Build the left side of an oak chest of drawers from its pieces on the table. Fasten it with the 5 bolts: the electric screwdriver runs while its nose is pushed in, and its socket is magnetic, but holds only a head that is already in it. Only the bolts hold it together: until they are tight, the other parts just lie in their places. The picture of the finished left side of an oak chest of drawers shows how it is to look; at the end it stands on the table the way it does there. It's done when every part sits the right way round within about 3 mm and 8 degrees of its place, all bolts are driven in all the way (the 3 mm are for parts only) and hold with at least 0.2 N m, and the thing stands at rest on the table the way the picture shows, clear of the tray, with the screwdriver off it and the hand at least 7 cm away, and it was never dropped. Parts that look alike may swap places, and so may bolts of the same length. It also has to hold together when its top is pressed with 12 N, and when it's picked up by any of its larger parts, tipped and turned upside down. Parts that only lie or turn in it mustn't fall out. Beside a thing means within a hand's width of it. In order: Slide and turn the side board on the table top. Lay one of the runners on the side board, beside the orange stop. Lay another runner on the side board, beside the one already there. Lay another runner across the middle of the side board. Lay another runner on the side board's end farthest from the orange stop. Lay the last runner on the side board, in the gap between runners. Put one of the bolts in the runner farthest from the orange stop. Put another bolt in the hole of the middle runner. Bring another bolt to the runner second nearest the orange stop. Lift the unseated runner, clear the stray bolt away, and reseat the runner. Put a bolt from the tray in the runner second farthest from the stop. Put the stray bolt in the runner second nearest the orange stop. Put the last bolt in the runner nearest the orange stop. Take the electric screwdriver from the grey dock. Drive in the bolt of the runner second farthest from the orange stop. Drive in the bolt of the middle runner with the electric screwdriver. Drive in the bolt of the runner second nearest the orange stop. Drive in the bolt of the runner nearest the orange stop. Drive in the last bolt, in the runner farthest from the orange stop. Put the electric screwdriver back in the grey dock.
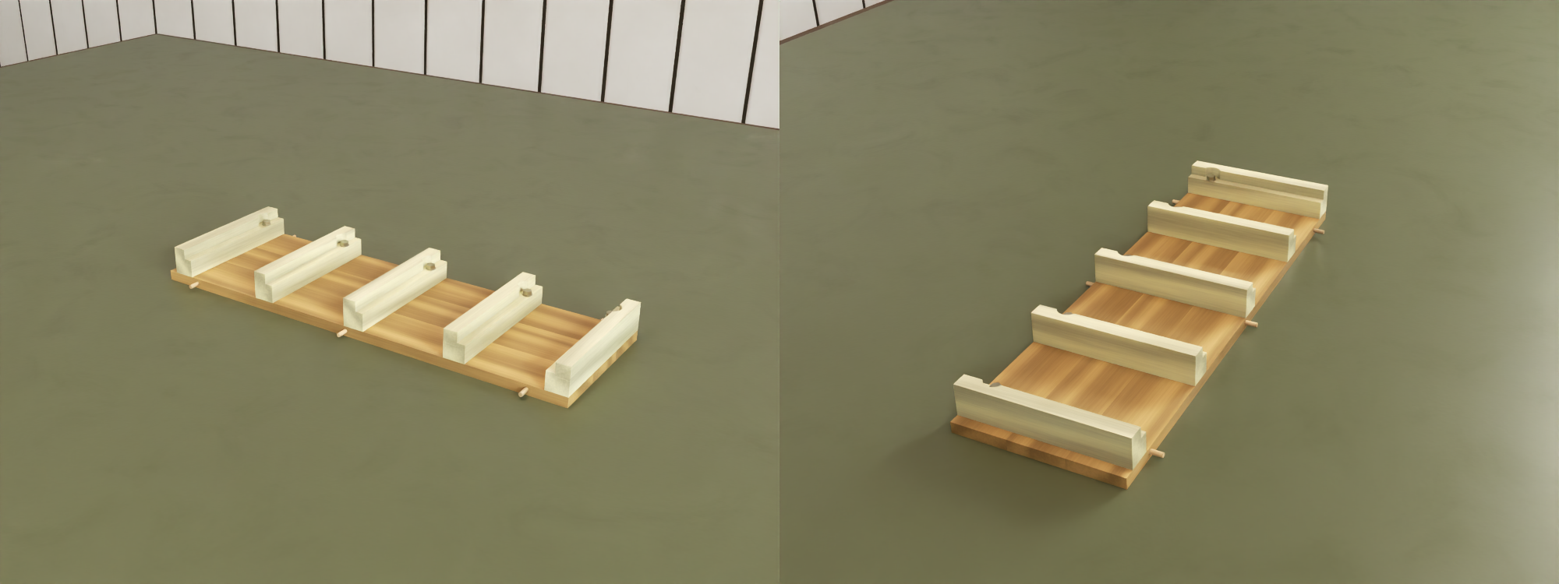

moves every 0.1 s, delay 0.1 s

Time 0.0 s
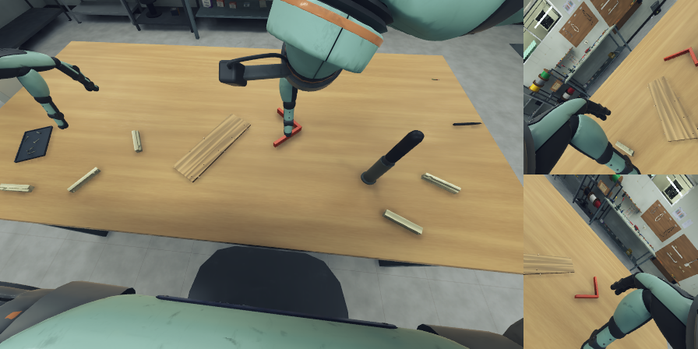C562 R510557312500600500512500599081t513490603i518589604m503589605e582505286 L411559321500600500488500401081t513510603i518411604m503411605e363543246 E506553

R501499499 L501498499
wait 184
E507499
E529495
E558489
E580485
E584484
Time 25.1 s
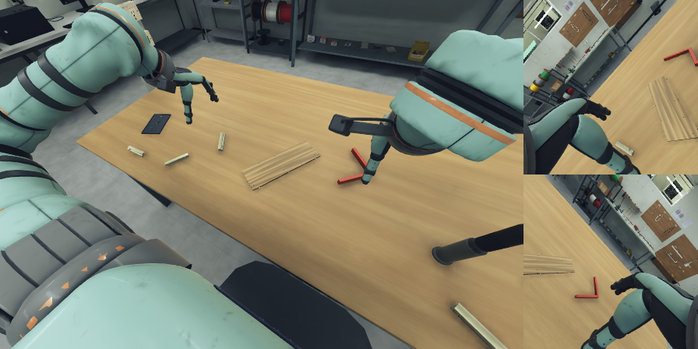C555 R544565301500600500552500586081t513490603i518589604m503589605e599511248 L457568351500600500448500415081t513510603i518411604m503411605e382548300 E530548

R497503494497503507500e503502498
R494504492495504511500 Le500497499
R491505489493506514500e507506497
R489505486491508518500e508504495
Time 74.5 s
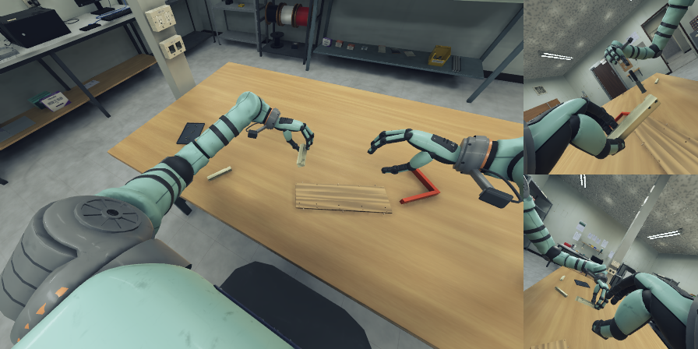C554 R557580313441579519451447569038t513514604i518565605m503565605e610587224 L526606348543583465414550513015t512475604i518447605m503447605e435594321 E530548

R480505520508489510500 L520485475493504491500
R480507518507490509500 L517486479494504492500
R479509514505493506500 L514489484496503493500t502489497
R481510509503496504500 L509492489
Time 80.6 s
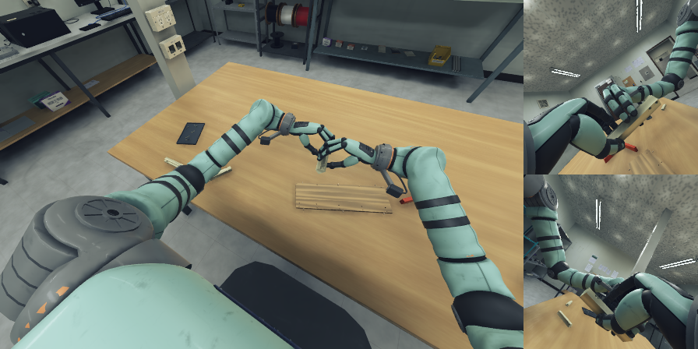C554 R534595326425564515447427544013t513524605i518549606m504550606e585601241 L537598336553571453425565512015t512475604i517447605m503447605e441599317 E530548

Rt500502499i500497498m500499499
Rt501507498i500495498m500499498
Rt501513497i499493498m500499498 L500498499
Rt501513497i499492498m500497499 Lt501489497
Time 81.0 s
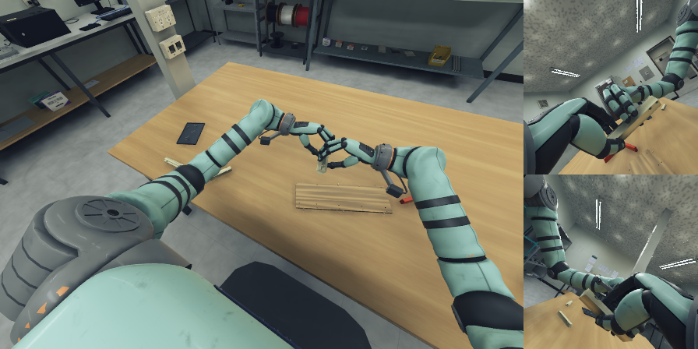C554 R534595326425564515447427544012t513524604i518547605m503549605e585601241 L537598336553571453425565512015t513475604i517447605m503447605e441599317 E530548

Ri499492497
hold
Rm500496498
Lt501491498i500506498m500503500
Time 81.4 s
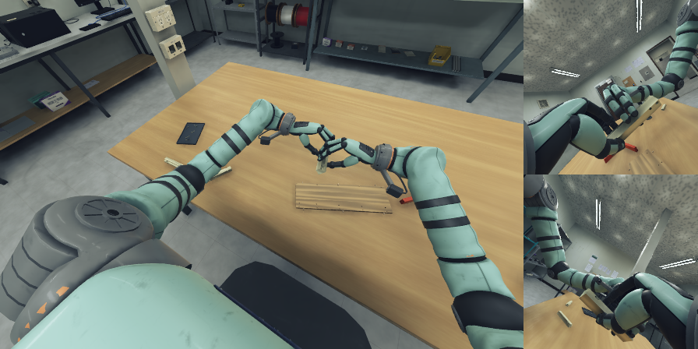C554 R534595326425564515447427544010t513525604i517547606m503549605e585601241 L537598336553571453425565512015t512475604i517447605m503447605e441599317 E530548

Lt500497499i500502499m500501500
Lt500501500i500499500m500499500
Lt500501500
Lt500501500i500498500m500498500
Lt500502500i500498500m500497500
Lt500505500i500495500m500495500
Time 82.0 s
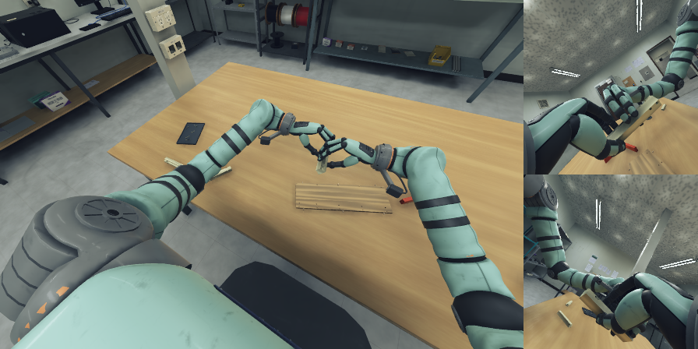C554 R534595326425564515447427544010t513525604i517547606m503548605e585601241 L537598336553571453425565512018t512477605i517446605m503445605e441599317 E530548

Lt500508500i500492500m500492500
Lt501507500
hold
hold
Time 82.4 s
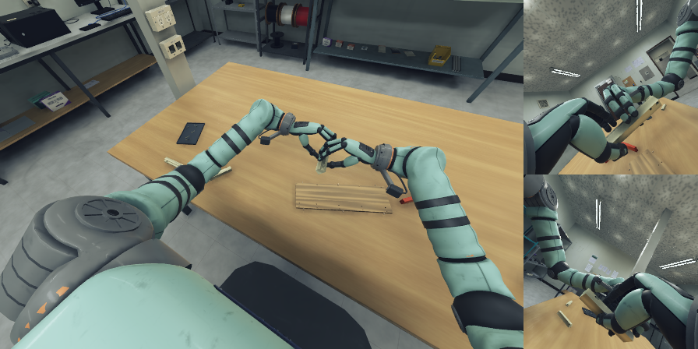C554 R534595326425564515447427544010t513525604i517547606m503548605e585601241 L537598336553571453425565512032t512483605i517439605m503438605e441599317 E530548

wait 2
L499497500
L497495501
L494491503
L492487506
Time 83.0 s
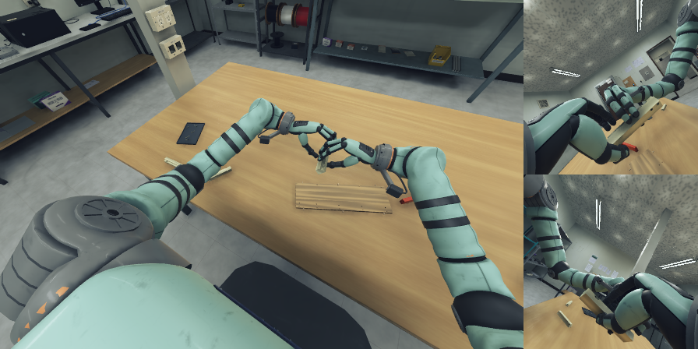C554 R534595326425564515447427544010t513525604i517547606m503548605e585601241 L536597336553571453425564512035t513485605i517437605m503437605e441599318 E530548

L490485508
L490485508
L492488505
L495492503
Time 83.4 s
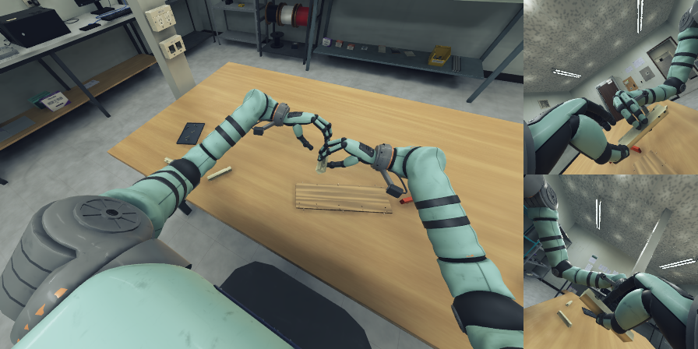C554 R534595326425564515447427544010t513525604i517547606m503548605e585601241 L532592340553571453425565512035t513485605i517437605m503437605e439595320 E530548

hold
L499498499
Rm500497499
hold
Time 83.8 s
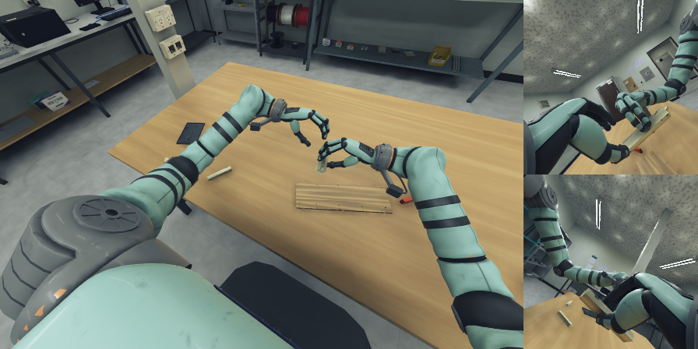C554 R534595326425564515447427544010t513525604i517547606m503548605e585601241 L531590341553571453425564512035t513485605i517437605m503437605e438594321 E530548

hold
hold
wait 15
Rt500512496
hold
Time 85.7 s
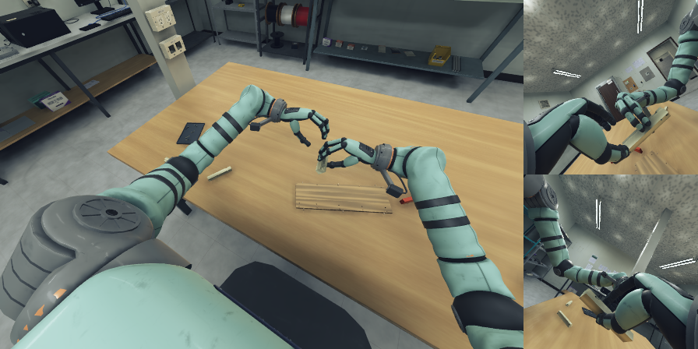C554 R534595326425564515447427544010t513525604i517547606m503549605e585601241 L531590341553571453425565512035t513485605i517437605m503437605e438594321 E530548

hold
hold
B504499500
B514497499
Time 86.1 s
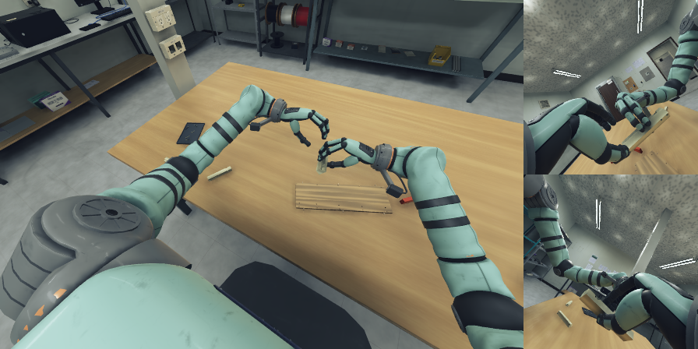C554 R534595326425564515447428544010t512525604i517547606m503549606e586601241 L531590341553571453425565512035t513485605i517437605m503437605e438594321 E530548

R502499500t501511497 B523494499
B524494499
B515496499
hold
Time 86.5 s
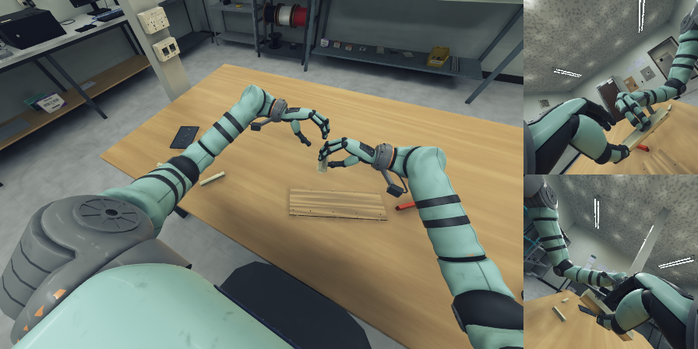C554 R534596326424564515447427544010t512525604i517547606m503549605e584600239 L531591341552571452424564512035t513485605i517437605m503437605e437594319 E530548

Rt502512497
hold
hold
hold
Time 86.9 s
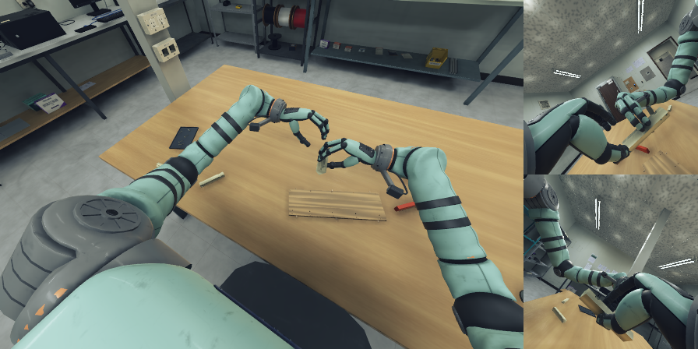C554 R535595326425564515447428543010t512525604i517547606m503549605e587601242 L531590341553571453425565512036t513485605i517437605m503437605e439595322 E530548

hold
Rm501496498
hold
hold
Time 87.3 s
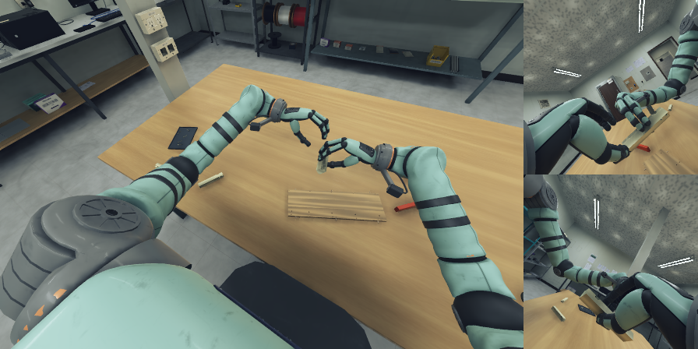C554 R534595326425564515447427544010t512525604i517547606m503549605e585601240 L531590341553571453424564512036t513485605i517437605m503437605e438594321 E530548

hold
E499500
E483500
E455500
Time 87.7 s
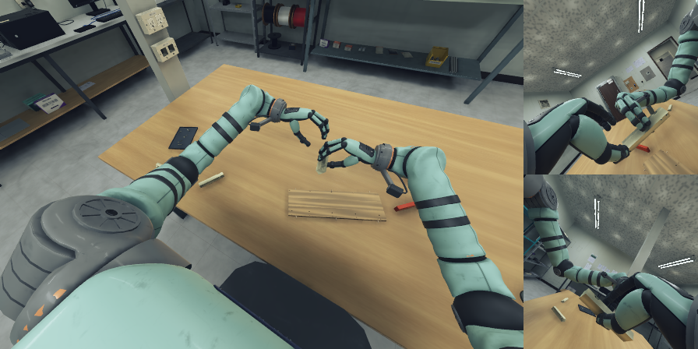C554 R534595326425564515447427544010t512525604i517547606m504548605e585601241 L530590341553571453424564512036t513485605i517437605m503437605e438594321 E530548

E424500
E404500
E404500
E426500
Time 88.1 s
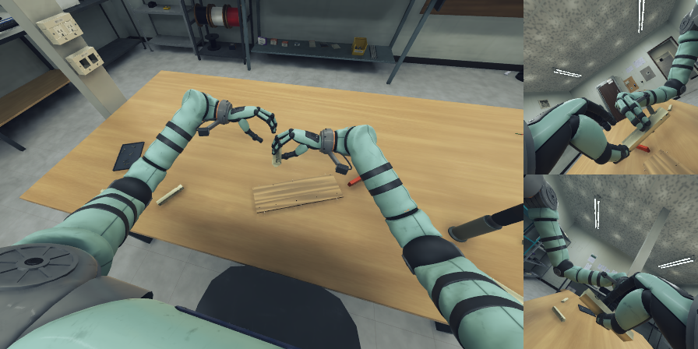C555 R496595333425564486434427521010t512525604i517547606m504548605e575600273 L487590345567571476425565483036t513485605i517437605m503437605e409594293 E508548

Rm500497499
hold
hold
hold
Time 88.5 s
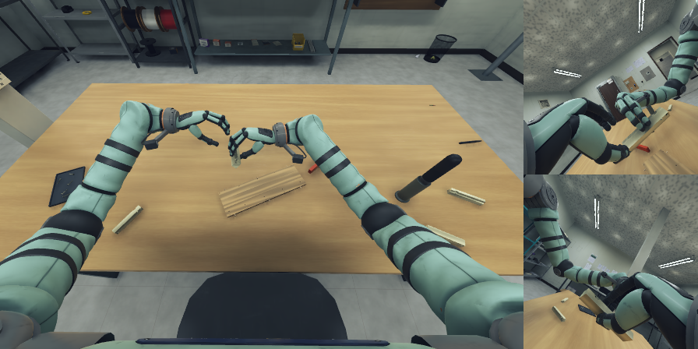C556 R482595332427564476432427512010t512525604i517547606m504549606e568600283 L471590343569571485429565473036t513485605i517437605m503437605e401594279 E500548

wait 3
Rm500496498
hold
hold
R503500499501500499500 L499498498500499501500
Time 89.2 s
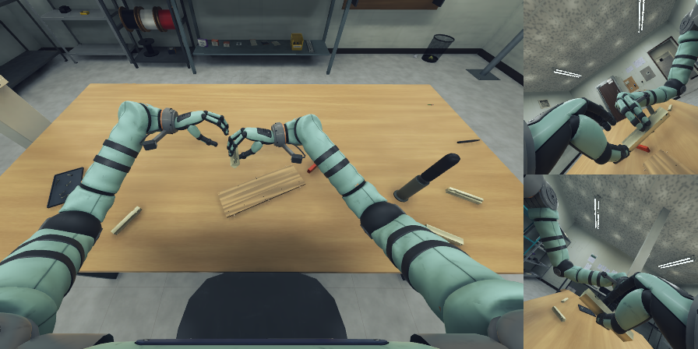C556 R481595331427564475432427511010t512525604i517547606m504548605e568600283 L471590343569571486429565473036t513485605i517437605m503437605e400594279 E500548

R506501500501499498500 L497497497500498502500
R511504502503498496500 L494496494499496505500
R516507504505496493500 L490496491499494508500
R522510505506495490500 L487495488498492510500
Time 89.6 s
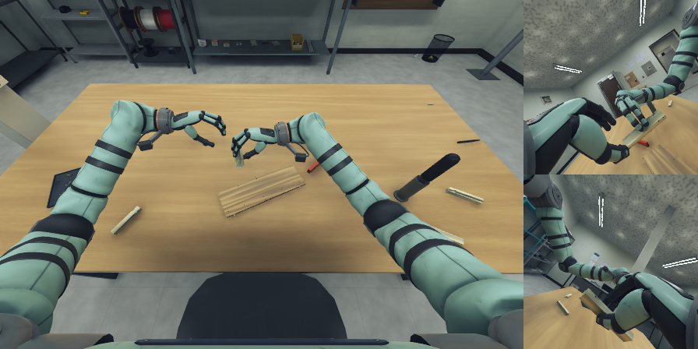C556 R485597332431569476428431507010t512525604i517547606m504548605e570599284 L468589341566574488427560469036t513485605i517437605m503437605e398593277 E500548

R526512507507495489500 L484494486498490512500
R527513507507494488500 L483494486498489513500
R528513507508494488500 L484493486498489512500
R528513506508494488500 L484494486498490512500
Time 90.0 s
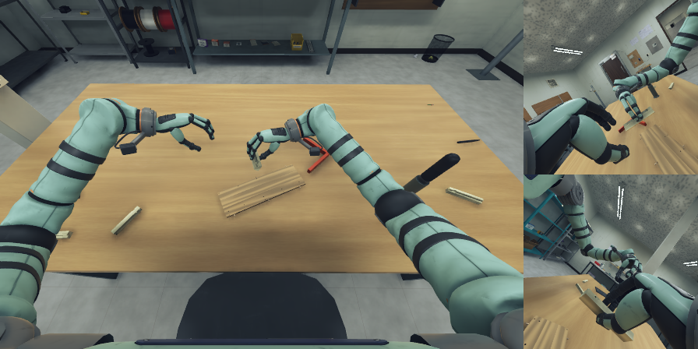C556 R497603336446582478417444494010t512525604i517547606m504548605e575594287 L460588336552585496423545455036t513485605i517437605m503437605e386587271 E500548

R528514505508494487500 L484494487497490513500
R528514506508495487500 L484494486497489513500
R527513506507495488500m500497499 L484494485498489513500
R528513506507494488500 L483494485498490513500
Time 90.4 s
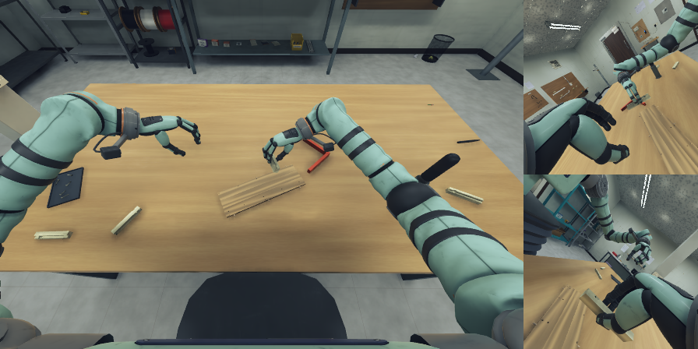C556 R511612339467593486409464480010t512525604i517547606m503548605e581588290 L451586330533595501425526439036t513485605i517437605m503437605e374573263 E500548

R528514507508494487500 L483494486498490513500
R528514507508494487500 L484495487497489513500
R528514506508494488500 L484495487497489512500
R525515505507495489500 L485494487498490512500
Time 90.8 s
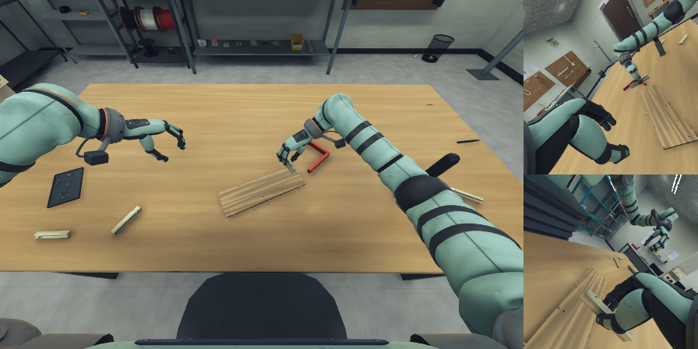C556 R523618342484598493406482470010t512525604i517547606m503549605e584585291 L443585325516599502432512428036t513485605i517437605m503437605e369563260 E500548

R522517504506495490500 L487495488498492511500
R517517503505496492500 L490496491498494508500
R511516501504498495500 L494497494499496505500
R506512500502499497500 L497498497500498503500
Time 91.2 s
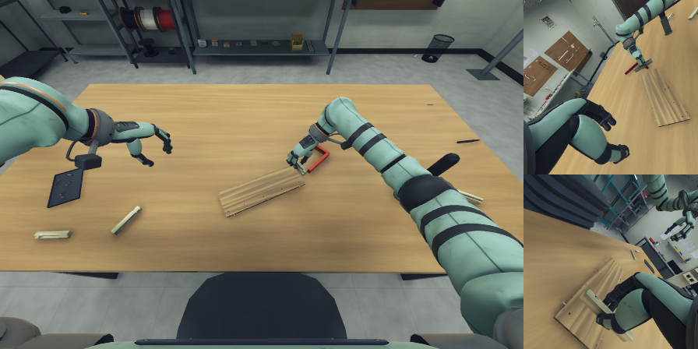C556 R532626345497600501407497463010t512525604i517547606m503549605e585584291 L437583321501600500440501420036t513485605i517437605m503437605e367552256 E500548

R502508499
hold
R500500499
hold
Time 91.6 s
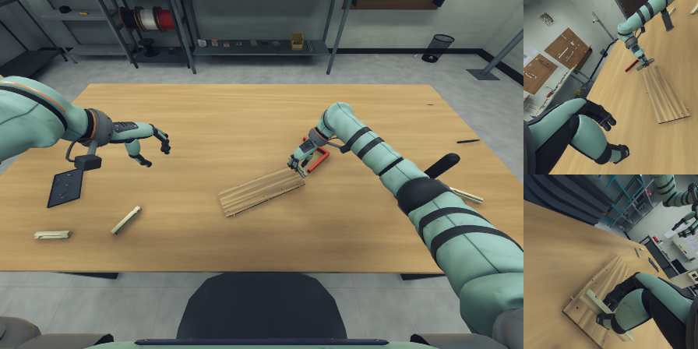C556 R533630345499600502407500462010t512525604i517547606m503549605e585586290 L437583321500600500441500420036t513485605i517437605m503437605e367551256 E500548

hold
hold
Rm500496498
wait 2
Rt502512497
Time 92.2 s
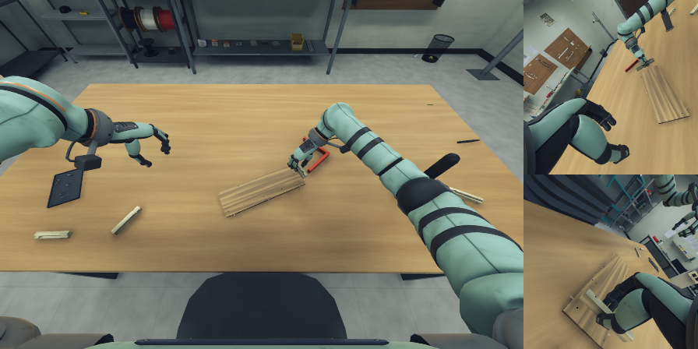C556 R533630345499600502407500462010t513525604i517547606m503548605e585586290 L437583321500600500441500420036t513485605i517437605m503437605e367551256 E500548

hold
hold
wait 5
Rm500497499
hold
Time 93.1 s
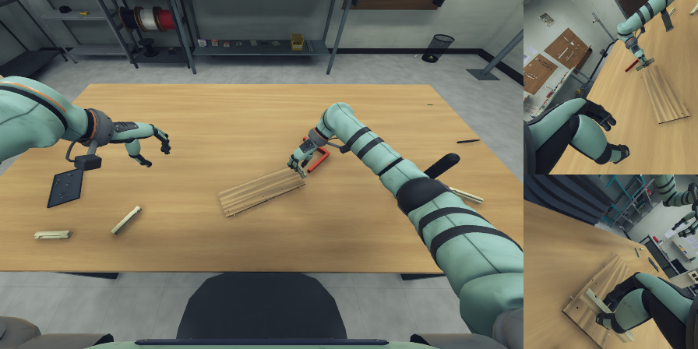C556 R533630345499600502407500462010t513525605i517547606m503548605e585586290 L437583321500600500441500420036t513485605i517437605m503437605e367551256 E500548

hold
hold
Rt501512496
hold
hold
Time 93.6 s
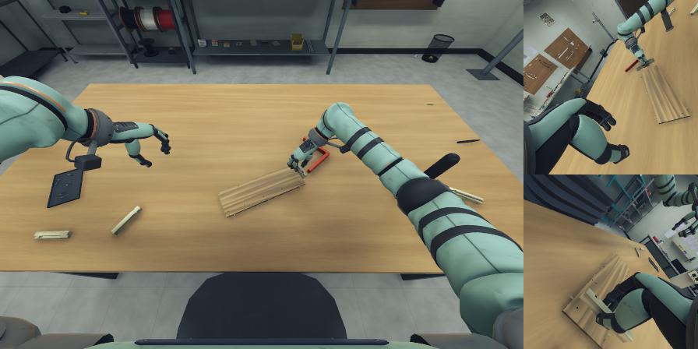C556 R533630345499600502407500462010t513525604i517548606m503549605e585586290 L437583321500600500441500420036t513485605i517437605m503437605e367551256 E500548

hold
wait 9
Rm501496498
hold
hold
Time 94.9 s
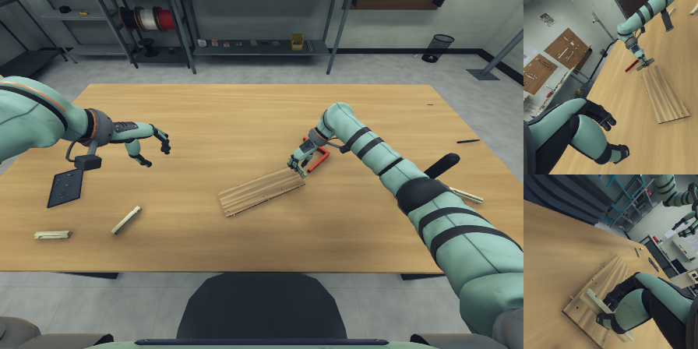C556 R533630345499600502407500462010t513525604i517548606m503549605e585586290 L437583321500600500441500420036t513485605i517437605m503437605e367551256 E500548

R501499499
R501501499
R501505498500500501500
R500509498
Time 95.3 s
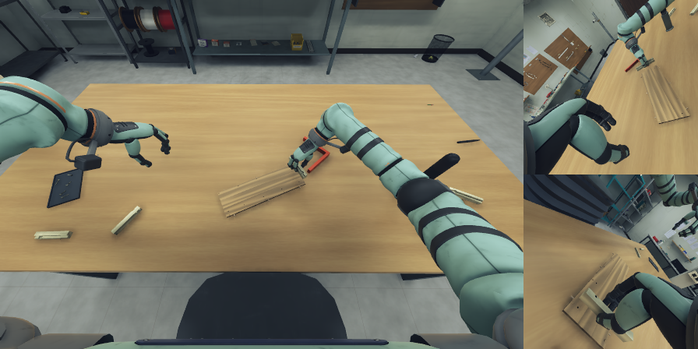C556 R533630345499600502407500462010t513525604i517548606m504548605e584586290 L437583321500600500441500420036t513485605i517437605m503437605e367551256 E500548

R500512498500501501500
R501514499
R501512500
R501509499501500501500
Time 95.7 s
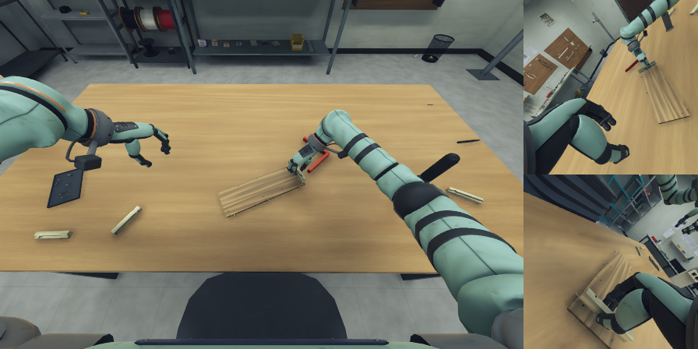C556 R533636344497600501407498463010t513525604i517548606m504548605e583589289 L437583321500600500441500420036t513485605i517437605m503437605e367551256 E500548

R500505499
R500503499
hold
R501499499
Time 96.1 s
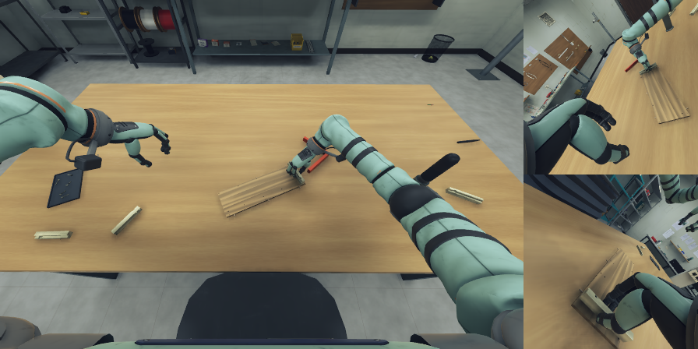C556 R532640345497600502407498463010t513525604i517548606m504548605e582590288 L437583321500600500441500420036t513485605i517437605m503437605e367551256 E500548

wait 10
Ri500493498
hold
hold
Ri499492497
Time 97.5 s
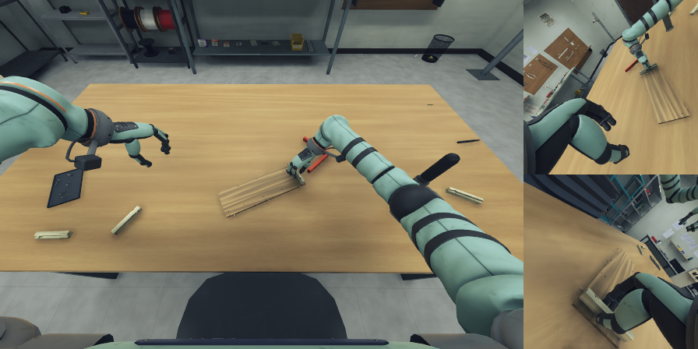C556 R533640345497600502407498463010t513525604i518548606m504549605e582590288 L437583321500600500441500420036t513485605i517437605m503437605e367551256 E500548

hold
hold
hold
hold
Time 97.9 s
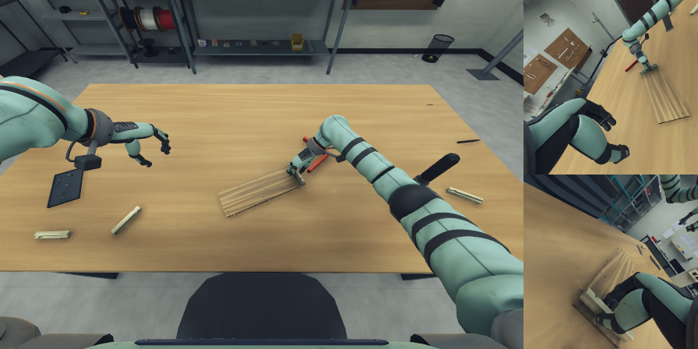C556 R533640345497600502407498463010t513525604i517548606m504549605e582590288 L437583321500600500441500420036t513485605i517437605m503437605e367551256 E500548

R501499500
R501500500499499500500
R501501499
R501502499
R501501499
